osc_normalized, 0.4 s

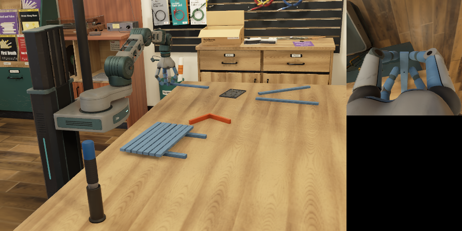R 195 671 774, 0 0 -100, 85 53 0, 45, tips 0 -32 158, 31 0 158, 0 32 158, -31 0 158. Base. Camera 994 -1666 1400, -30 90 -32, 95 30 -5

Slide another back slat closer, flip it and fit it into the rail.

[0.000, 0.000, 0.000, 0.000, 0.000, 0.000, 0.64, 0.000, 0.027, 0.000, -0.019, 0.000, -0.001, 0.000, -0.025, 0.000, 0.014, 0.000, -0.001, 0.000, 0.000, 0.000]
